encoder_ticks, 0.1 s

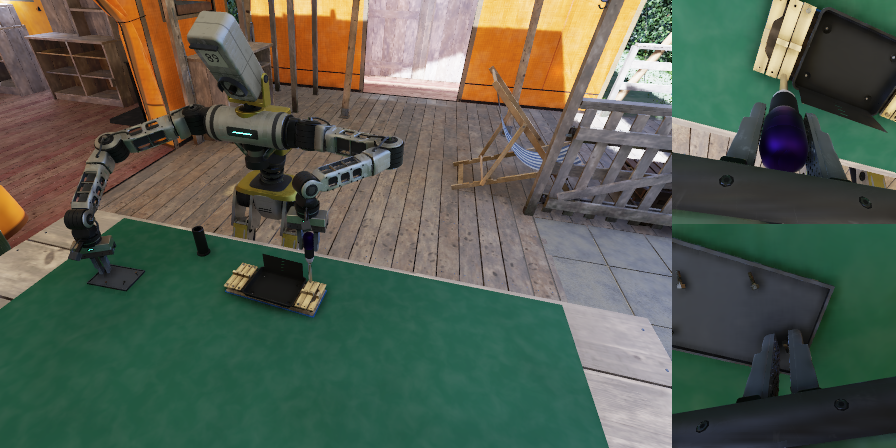R joints 76 47 -102 67 -90 66 -14, 512 -356 19, 0 0 -100, 56 -83 0, 11. L joints 104 78 -107 121 -90 85 48, 357 331 183, 0 1 -100, 10 -99 -1, 35. Torso joints 409. Base. Camera 1111 638 852, -78 -23 -59, -30 95 2
2915,2588,885,2806,1023,2799,1893,11,3228,2931,826,3420,1024,3019,2599,35,409,0,0,2048

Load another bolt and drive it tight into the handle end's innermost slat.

2913,2587,884,2805,1022,2797,1893,11,3220,2930,822,3416,1022,3008,2595,0,408,0,0,2048
